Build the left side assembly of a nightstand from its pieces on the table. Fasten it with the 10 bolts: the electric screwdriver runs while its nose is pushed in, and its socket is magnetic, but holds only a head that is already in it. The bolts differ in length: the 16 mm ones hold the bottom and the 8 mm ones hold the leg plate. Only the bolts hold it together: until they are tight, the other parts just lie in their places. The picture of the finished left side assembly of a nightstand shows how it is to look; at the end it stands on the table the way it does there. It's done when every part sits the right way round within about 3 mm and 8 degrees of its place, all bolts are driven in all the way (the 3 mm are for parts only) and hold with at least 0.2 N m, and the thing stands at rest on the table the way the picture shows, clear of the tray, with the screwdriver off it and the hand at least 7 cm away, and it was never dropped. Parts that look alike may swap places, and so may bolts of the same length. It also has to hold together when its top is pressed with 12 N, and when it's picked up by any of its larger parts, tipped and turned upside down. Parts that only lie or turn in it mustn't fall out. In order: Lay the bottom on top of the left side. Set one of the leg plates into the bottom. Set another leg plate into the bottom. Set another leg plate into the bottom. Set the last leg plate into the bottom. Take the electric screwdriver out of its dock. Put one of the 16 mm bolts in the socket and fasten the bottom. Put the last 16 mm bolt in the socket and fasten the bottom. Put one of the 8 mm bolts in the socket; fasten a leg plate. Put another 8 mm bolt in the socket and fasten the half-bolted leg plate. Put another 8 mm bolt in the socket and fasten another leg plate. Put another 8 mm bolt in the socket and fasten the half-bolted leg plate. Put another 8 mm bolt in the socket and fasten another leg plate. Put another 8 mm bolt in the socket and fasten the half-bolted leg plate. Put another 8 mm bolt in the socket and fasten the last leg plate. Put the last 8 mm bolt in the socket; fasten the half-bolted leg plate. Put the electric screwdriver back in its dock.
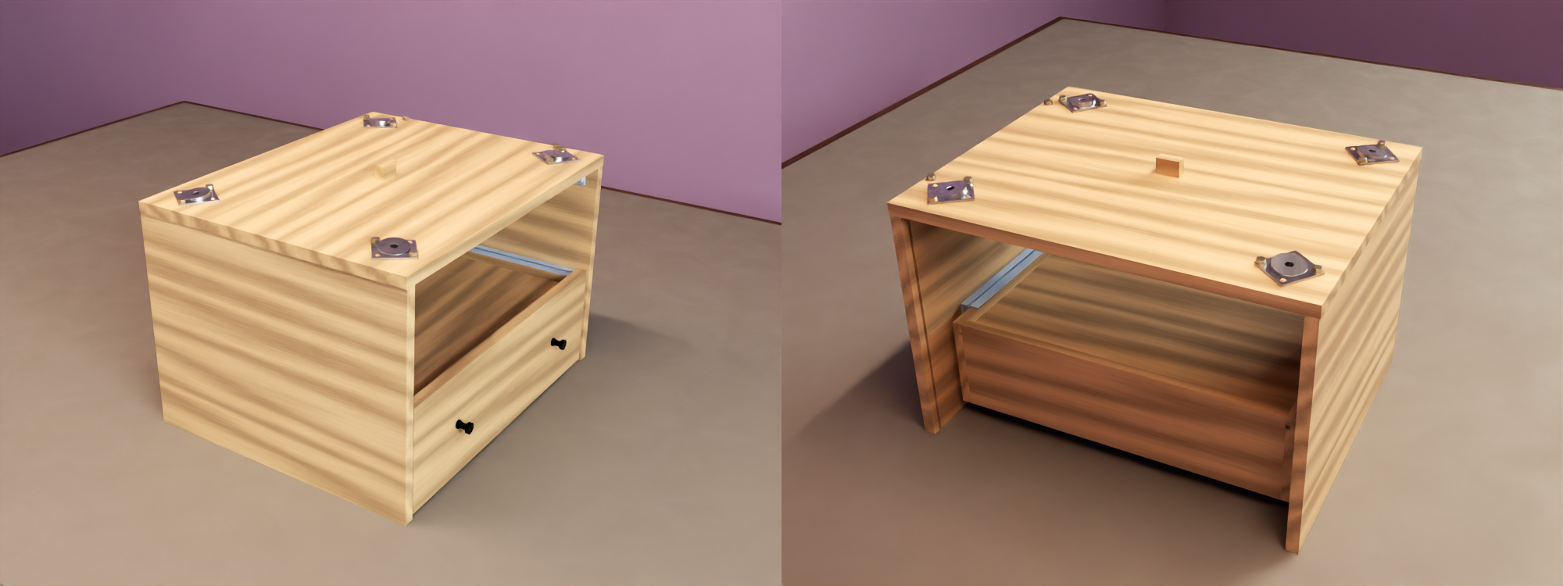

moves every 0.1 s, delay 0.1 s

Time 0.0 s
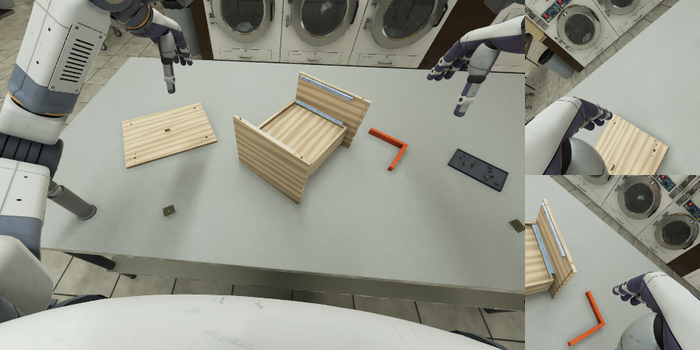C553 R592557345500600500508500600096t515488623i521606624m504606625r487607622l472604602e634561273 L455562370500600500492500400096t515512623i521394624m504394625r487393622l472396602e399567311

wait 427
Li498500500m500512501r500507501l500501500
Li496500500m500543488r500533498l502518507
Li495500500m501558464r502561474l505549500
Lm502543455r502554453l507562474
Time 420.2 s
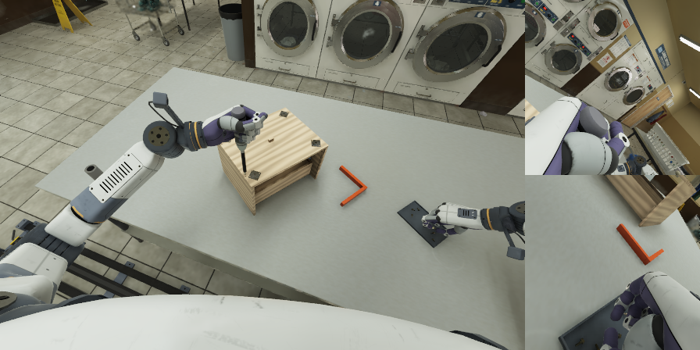C553 R644668319494600504414493551002t518535606i518559608m506543574r490541566l478539560e630595243 L505575336589499455455507411000t535435602i520461567m506463567r491468563l478469561e396605280

Lt498495496
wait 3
Lt499496497
hold
hold
Lm500492489
Lt499496498i501492489
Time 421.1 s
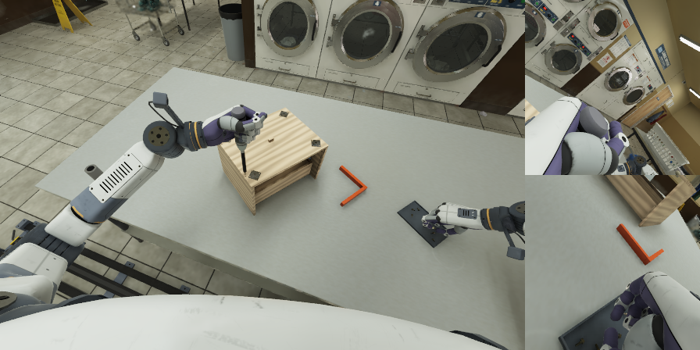C553 R644668319494600504414493551002t518535606i518559608m506543574r490541566l478539560e630595243 L505575336589499455455507411000t535434601i520461567m505463567r491468563l478469561e396605280

hold
hold
hold
Lm501492490
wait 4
Lm500492490
hold
hold
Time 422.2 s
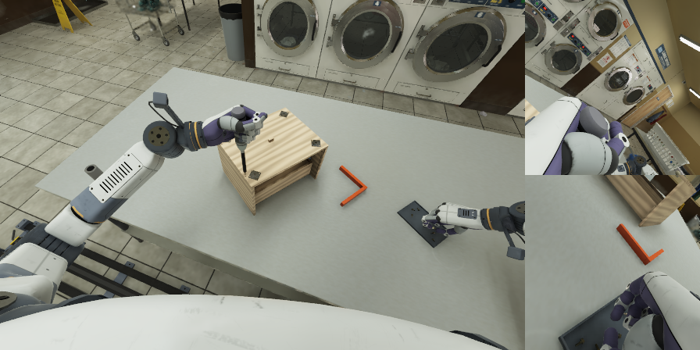C553 R644668319494600504414493551002t518535606i518559608m506543574r490541566l478539560e630595243 L505575336589499455455507411000t535435602i520461567m506463567r491468563l478469561e396605280

Lr499489490
Ll500492486
hold
hold
hold
hold
Lm499492490
Lr499489491
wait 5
Lm500492490
Lt500496498
hold
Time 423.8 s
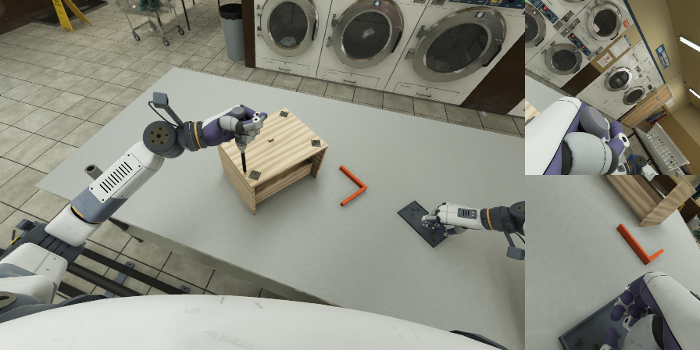C553 R644668319494600504414493551002t518535606i518559608m506543574r490541566l478539560e630595243 L505575336589499455455507411000t535435602i520461567m505463567r491468563l478469561e396605280

hold
Ll500492487
Lt499495497
Lm501492490
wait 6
Lm500491490
Lt499495496
hold
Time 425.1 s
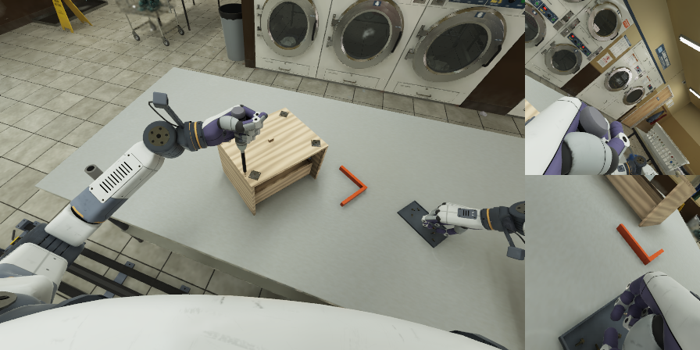C553 R644668319494600504414493551002t518535606i518559608m506543574r490541566l478539560e630595243 L505575336589499455455507411000t535435602i520461567m506463567r491468563l478469561e396605280

hold
Lm499492490
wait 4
Lt498496498
hold
hold
hold
Lm500492490l500492486
hold
hold
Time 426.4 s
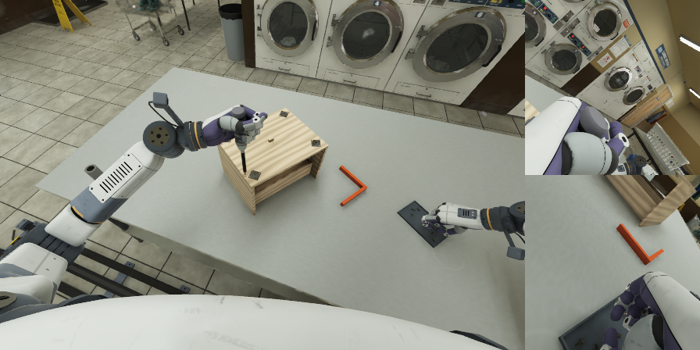C553 R644668319494600504414493551002t518535606i518559608m506543574r490541566l478539560e630595243 L505575336589499455455507411000t534435602i520461567m505463567r491468563l478469561e396605280

hold
Lr498489491
Lm501492490
hold
Lt499495497
Lr499489491
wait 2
Lm500492490l501492486
hold
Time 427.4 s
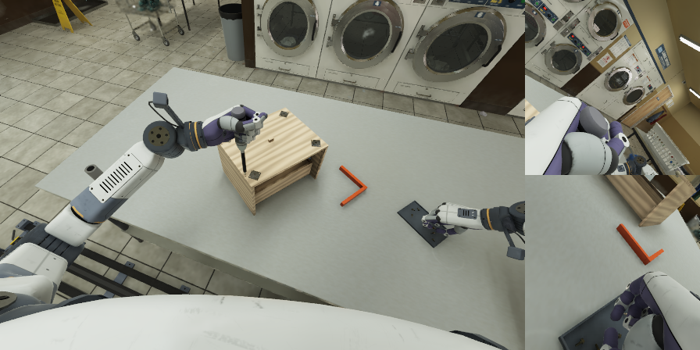C553 R644668319494600504414493551002t518535606i518559608m506543574r490541566l478539560e630595243 L505575336589499455455507411000t535435602i520461567m506463567r491468563l478469561e396605280

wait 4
Lm499492490
hold
hold
hold
Ll500492487
hold
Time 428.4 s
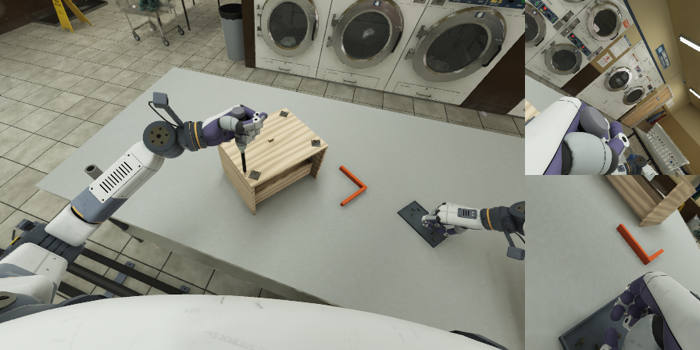C553 R644668319494600504414493551002t518535606i518559608m506543574r490541566l478539560e630595243 L505575336589499455455507411000t535435602i520461567m505463567r491468563l479469561e396605280

Lt500496497m500492490
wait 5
Lm501492490
hold
hold
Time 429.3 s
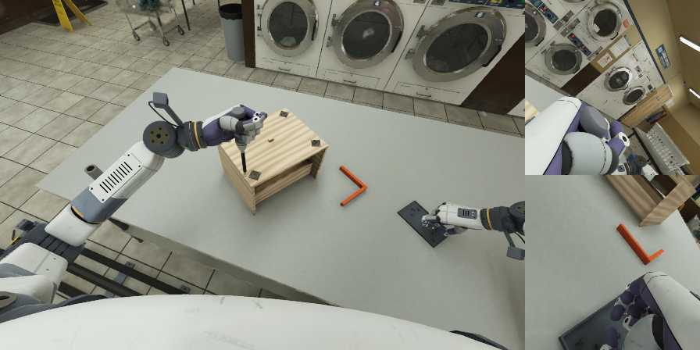C553 R644668319494600504414493551002t518535606i518559608m506543574r490541566l478539560e630595243 L505575336589499455455507411000t535435602i520461567m506463567r491468563l478469561e396605280

Lt499496498
hold
hold
Lm500492490
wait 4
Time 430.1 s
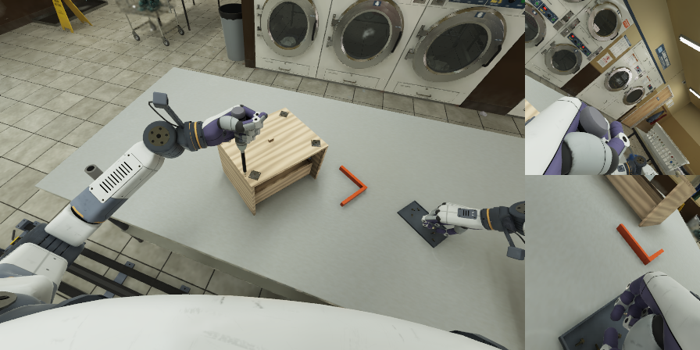C553 R644668319494600504414493551002t518535606i518559608m506543574r490541566l478539560e630595243 L505575336589499455455507411000t535435602i520461567m506463567r491468563l478469561e396605280

Lt498495497
Lm499492490
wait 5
Lm500492490r499489490
hold
hold
hold
hold
Lr499489491
Li502493489
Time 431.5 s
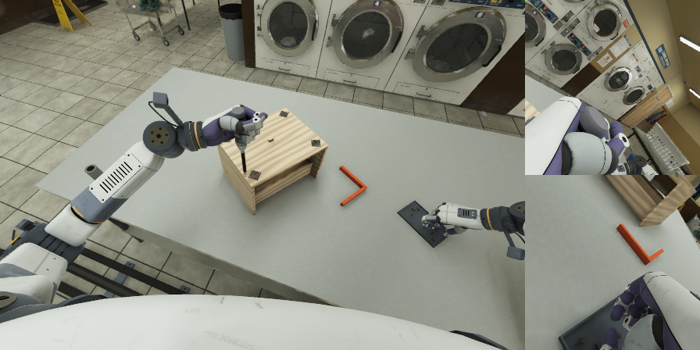C553 R644668319494600504414493551002t518535606i518559608m506543574r490541566l478539560e630595243 L505575336589499455455507411000t535435602i520461567m505463567r491468563l478469561e396605280

Lm501492490
Lt499495496
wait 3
Li501492489m500492490
hold
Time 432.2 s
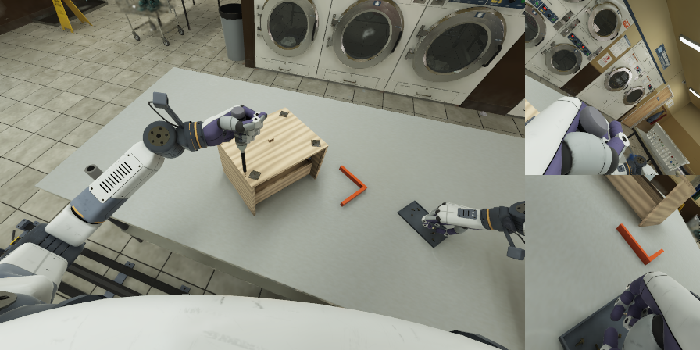C553 R644668319494600504414493551002t518535606i518559608m506543574r490541566l478539560e630595243 L505575336589499455455507411000t535434601i521461567m506463567r491468563l479469561e396605280

hold
hold
hold
Lt499496498m499492490
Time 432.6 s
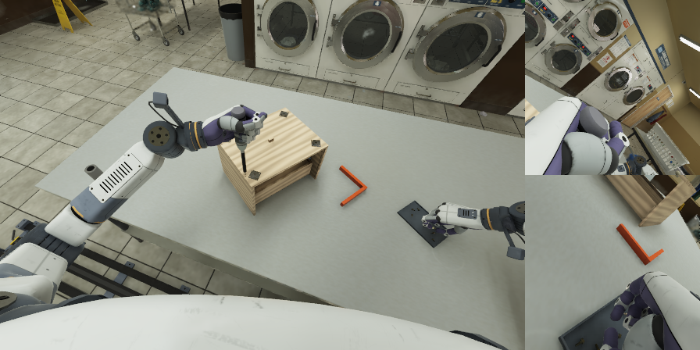C553 R644668319494600504414493551002t518535606i518559608m506543574r490541566l478539560e630595243 L505575336589499455455507411000t535434601i520461567m506463567r491468563l479469561e396605280

hold
Li501492489
hold
hold
hold
Lm500492490
hold
hold
hold
Li500492489
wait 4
Li501493489
hold
Lm501492490
hold
hold
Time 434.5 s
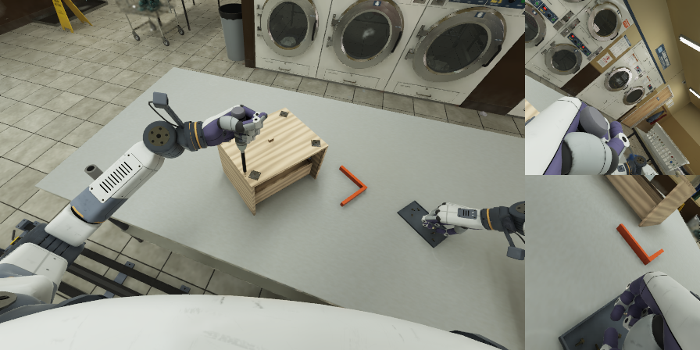C553 R644668319494600504414493551002t518535606i518559608m506543574r490541566l478539560e630595243 L505575336589499455455507411000t535435602i520461567m506463567r491468563l478469561e396605280

Li501493489
hold
hold
Lm500492490
hold
hold
Li502493489
Lr498489491
Lm499492490
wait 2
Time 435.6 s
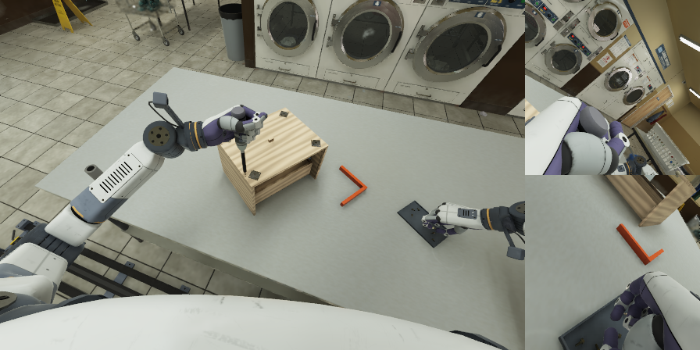C553 R644668319494600504414493551002t518535606i518559608m506543574r490541566l478539560e630595243 L505575336589499455455507411000t535435602i521461567m506463567r491468563l478469561e396605280

hold
Li501492489
hold
Lr499489491
hold
Lm500492490
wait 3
Li501492489
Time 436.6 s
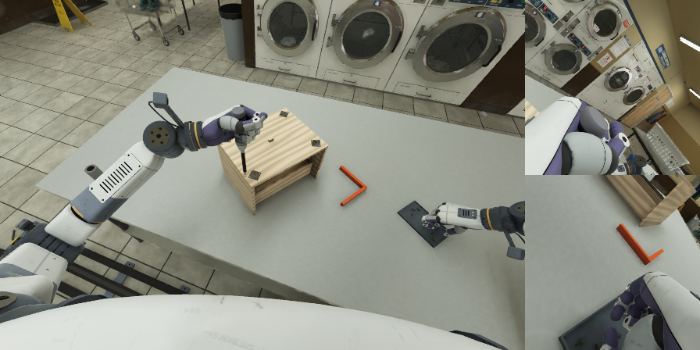C553 R644668319494600504414493551002t518535606i518559608m506543574r490541566l478539560e630595243 L505575336589499455455507411000t535435602i520461567m505463567r491468563l478469561e396605280

Lm501492490
hold
hold
Ll500492486
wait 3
Lm500492489
hold
hold
Li500492489
Lm499492490
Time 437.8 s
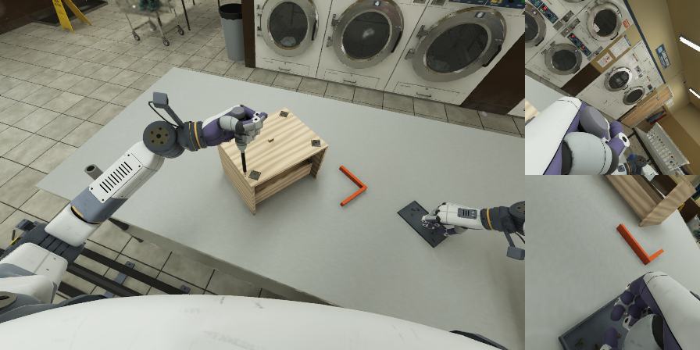C553 R644668319494600504414493551002t518535606i518559608m506543574r490541566l478539560e630595243 L505575336589499455455507411000t535435602i520461567m506463567r491468563l478469561e396605280

hold
hold
Lt500495497
Li501493489
hold
Lm500492490
hold
Lr499489490
Lt499495497i501493489
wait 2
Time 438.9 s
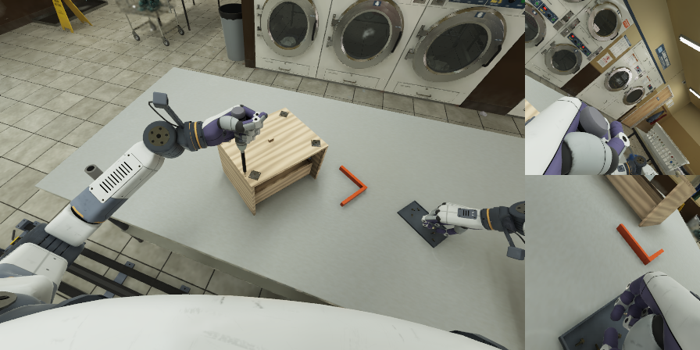C553 R644668319494600504414493551002t518535606i518559608m506543574r490541566l478539560e630595243 L505575336589499455455507411000t535435602i520461567m505463567r491468563l478469561e396605280

hold
Lm501492490
Li502493489r499489491
hold
hold
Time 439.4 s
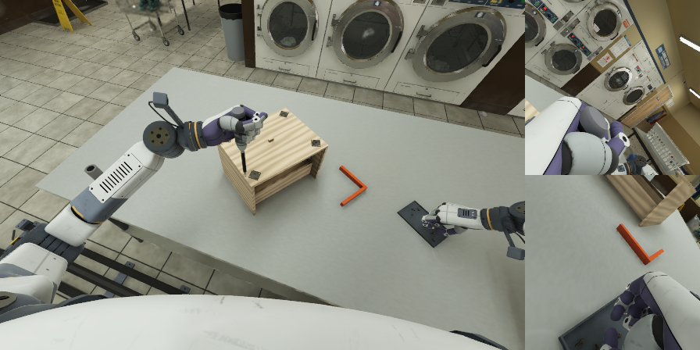C553 R644668319494600504414493551002t518535606i518559608m506543574r490541566l478539560e630595243 L505575336589499455455507411000t535435602i520461567m506463567r491468563l478469561e396605280

hold
Lt498495496
Lm500492490
Li501492489
hold
Ll501492487
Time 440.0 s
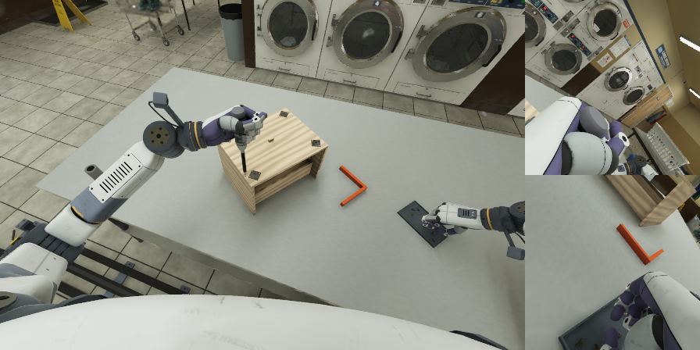C553 R644668319494600504414493551002t518535606i518559608m506543574r490541566l478539560e630595243 L505575336589499455455507411000t535434601i520461567m506463567r491468563l479469561e396605280

Lm499492490
Li501492489
Lt499496498
hold
Ll500492487
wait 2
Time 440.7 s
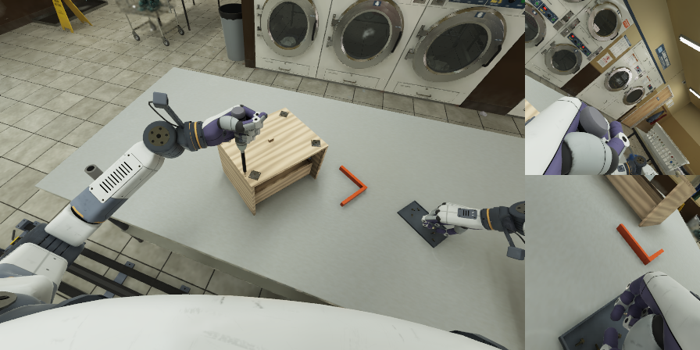C553 R644668319494600504414493551002t518535606i518559608m506543574r490541566l478539560e630595243 L505575336589499455455507411000t535435602i520461567m505463567r491468563l478469561e396605280

hold
hold
hold
Lm500491490
Li500492489
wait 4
Li501493489m501492490
hold
hold
hold
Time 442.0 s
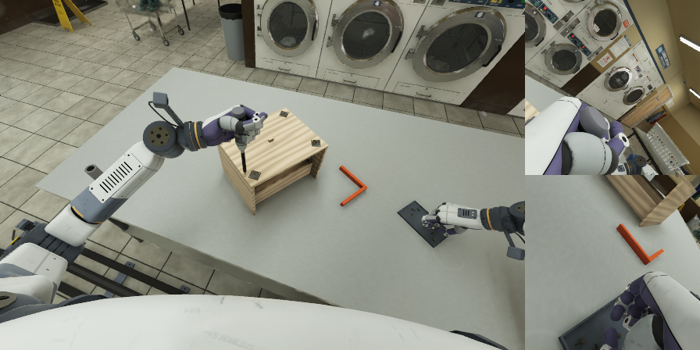C553 R644668319494600504414493551002t518535606i518559608m506543574r490541566l478539560e630595243 L505575336589499455455507411000t535435602i520461567m506463567r491468563l478469561e396605280

hold
Li501492489
Lm500492490
hold
Li502493489
hold
hold
Lm499492490
Lr498489491
hold
hold
Li501492489
hold
Lm500492490r499489491
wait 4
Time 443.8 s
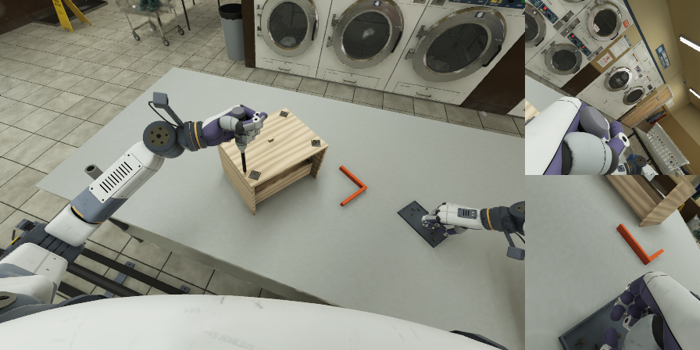C553 R644668319494600504414493551002t518535606i518559608m506543574r490541566l478539560e630595243 L505575336589499455455507411000t535435602i520461567m505463567r491468563l478469561e396605280

Li501492489
Ll500492487
hold
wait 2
Lm501492490
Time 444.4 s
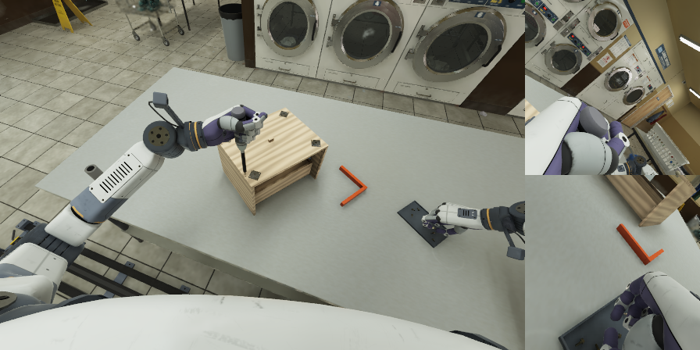C553 R644668319494600504414493551002t518535606i518559608m506543574r490541566l478539560e630595243 L505575336589499455455507411000t535435602i520461567m505463567r491468563l478469561e396605280

hold
Lt499496498
hold
hold
hold
Lm500492490
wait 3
Lt499495497
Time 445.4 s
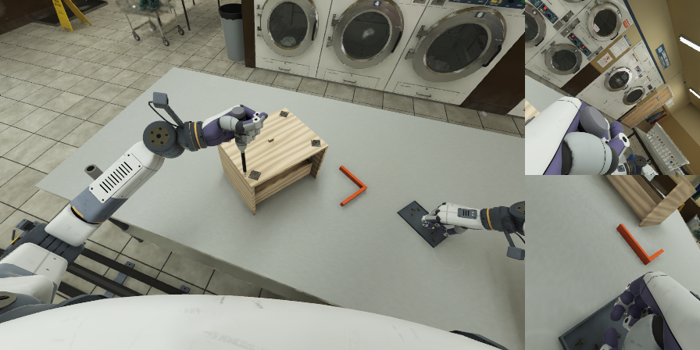C553 R644668319494600504414493551002t518535606i518559608m506543574r490541566l478539560e630595243 L505575336589499455455507411000t535435602i520461567m506463567r491468563l478469561e396605280

Lm499492490
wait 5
Li500492489
hold
Lt499495496m500492489
hold
hold
Li501493489
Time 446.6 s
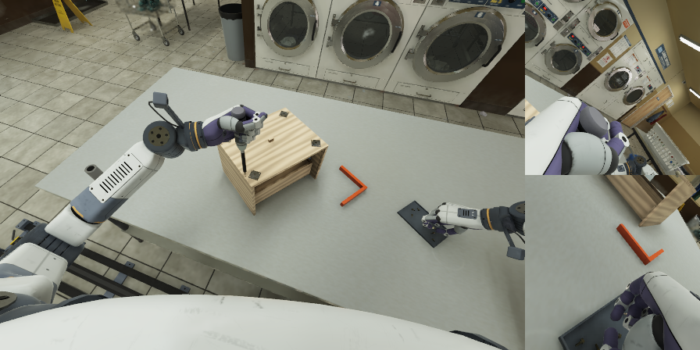C553 R644668319494600504414493551002t518535606i518559608m506543574r490541566l478539560e630595243 L505575336589499455455507411000t535435602i520461567m505463567r491468563l478469561e396605280

hold
Lm501492490r499489491
hold
Li501492489
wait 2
Lt499496498
Li502493489
Lm500492490
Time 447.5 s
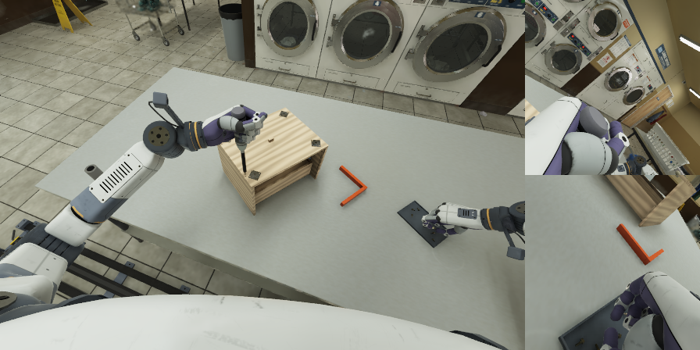C553 R644668319494600504414493551002t518535606i518559608m506543574r490541566l478539560e630595243 L505575336589499455455507411000t535435602i520461567m506463567r491468563l478469561e396605280

hold
hold
hold
Lm499492490
Lr499489490
Li501492489
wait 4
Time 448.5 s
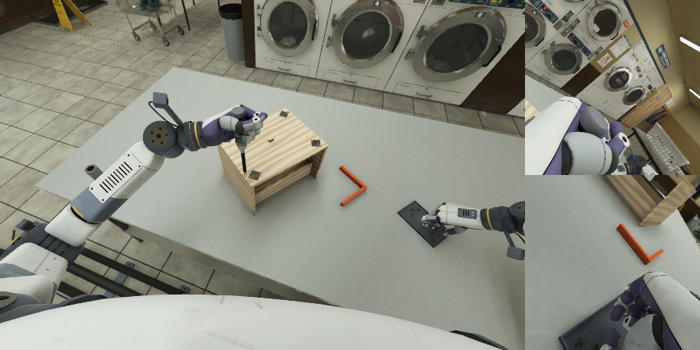C553 R644668319494600504414493551002t518535606i518559608m506543574r490541566l478539560e630595243 L505575336589499455455507411000t535435602i520461567m505463567r491468563l478469561e396605280

Lm500492490
hold
Lr499489491
Li501492489
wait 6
Lm501492490
Lt499495497
hold
hold
Lm500492490
Ll501492487
hold
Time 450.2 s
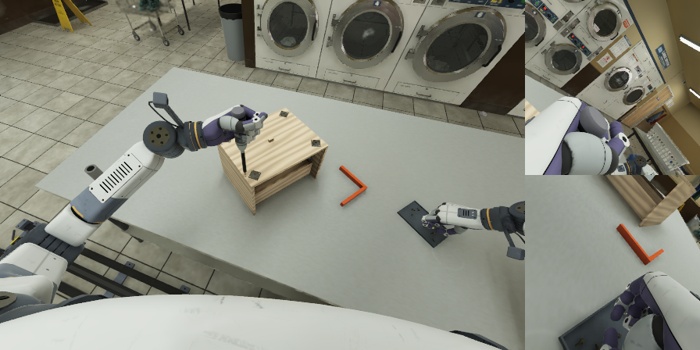C553 R644668319494600504414493551002t518535606i518559608m506543574r490541566l478539560e630595243 L505575336589499455455507411000t535435602i520461567m506463567r491468563l478469561e396605280

hold
Li500492489
Lr498489491l500492487
Lm499492490
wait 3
Li501493489
hold
Lm500492490
Li502492489r499489491
hold
hold
Lt498495496
hold
Lm501492490
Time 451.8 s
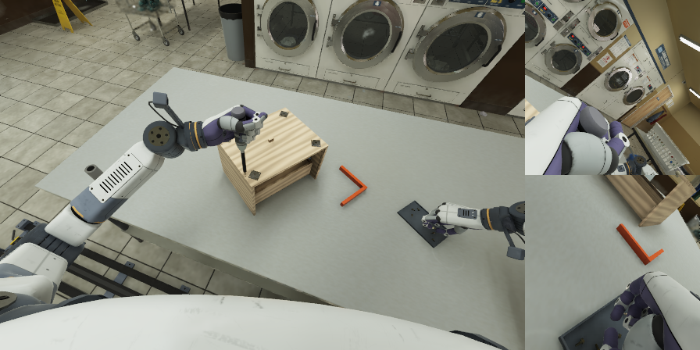C553 R644668319494600504414493551002t518535606i518559608m506543574r490541566l478539560e630595243 L505575336589499455455507411000t535435602i520461567m505463567r491468563l478469561e396605280

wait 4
Lt499496498m500492490
Li501492489
hold
hold
hold
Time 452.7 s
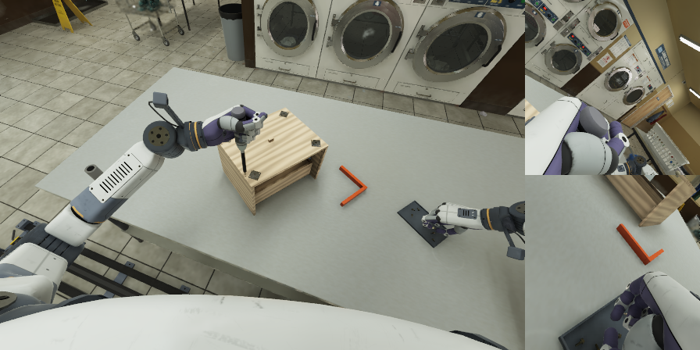C553 R644668319494600504414493551002t518535606i518559608m506543574r490541566l478539560e630595243 L505575336589499455455507411000t535435602i520461567m506463567r491468563l478469561e396605280

hold
Lm499492490l500492487
hold
hold
Lr499489490
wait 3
Lm500492490
hold
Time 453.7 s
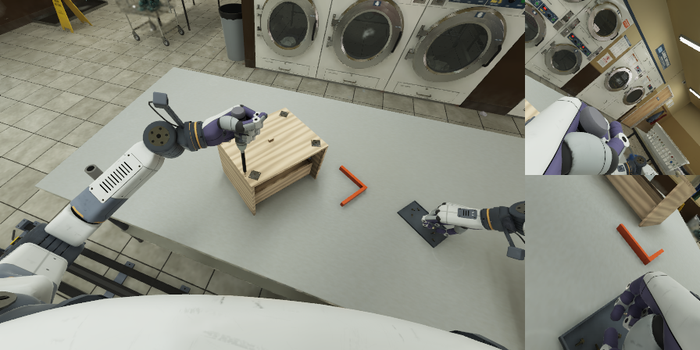C553 R644668319494600504414493551002t518535606i518559608m506543574r490541566l478539560e630595243 L505575336589499455455507411000t535435602i520461567m505463567r491468563l478469561e396605280

Lr499489491
hold
hold
hold
hold
Lm501492490
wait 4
Li500492489
Lm500492490
hold
Lt500496497
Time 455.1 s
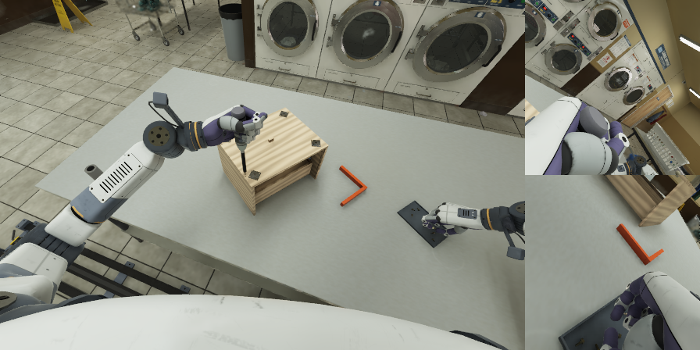C553 R644668319494600504414493551002t518535606i518559608m506543574r490541566l478539560e630595243 L505575336589499455455507411000t535435602i520461567m506463567r491468563l478469561e396605280

L500500500
L500501500i501493489m499492490
L500503500
L500503500
L500503500t499496498
L500503500
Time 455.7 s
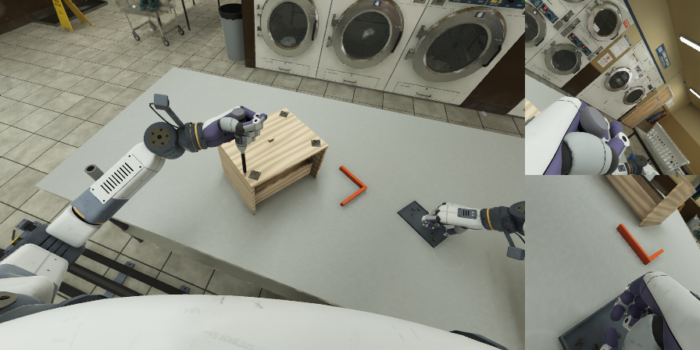C553 R644668319494600504414493551002t518535606i518559608m506543574r490541566l478539560e630595243 L505576336589499455455507411000t535435601i520461567m505463567r491468563l478469561e396605280

L500503500i501492489
L500503500
L500503500m500492490
L500502499
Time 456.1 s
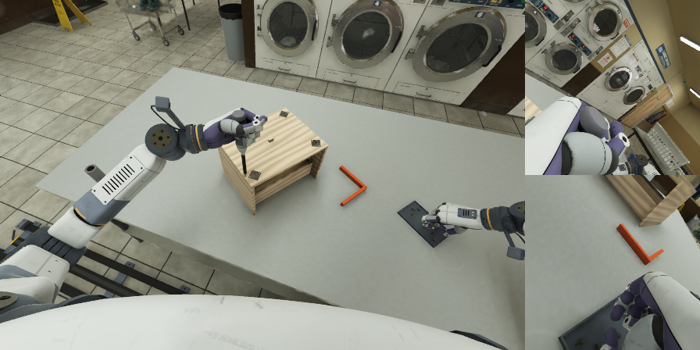C553 R644668319494600504414493551002t518535606i518559608m506543574r490541566l478539560e630595243 L505578336589499455455507411000t535435602i520461567m505463567r491468563l478469561e397606279

L499502500i502493489
hold
L500500500
hold
